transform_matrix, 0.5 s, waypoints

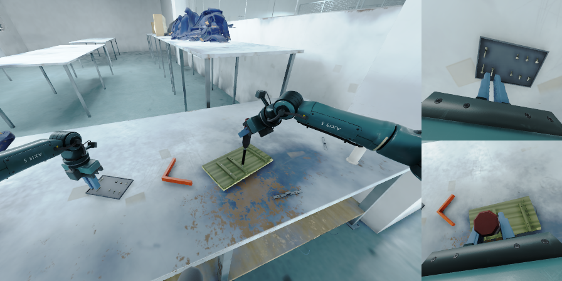R 620 -194 965, 57 31 -76, 48 -88 1, 30. L 567 398 797, 0 0 -100, -31 -95 1, 10. Base. Camera 117 -9 1291, 82 -8 -57, -10 -99 0
right matrix: 0.667 0.476 0.574 0.620 0.364 -0.880 0.306 -0.194 0.651 0.005 -0.759 0.965; gripper: 0.030
left matrix: 0.952 -0.305 -0.005 0.567 -0.305 -0.952 -0.005 0.398 -0.003 0.006 -1.000 0.797; gripper: 0.010
base: 0.000 0.000 0.000

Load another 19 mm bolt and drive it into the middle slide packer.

right matrix: 0.666 0.476 0.574 0.620 0.363 -0.880 0.307 -0.194 0.652 0.004 -0.759 0.966; gripper: 0.000
left matrix: 0.953 -0.302 -0.004 0.567 -0.302 -0.953 -0.005 0.397 -0.002 0.006 -1.000 0.789
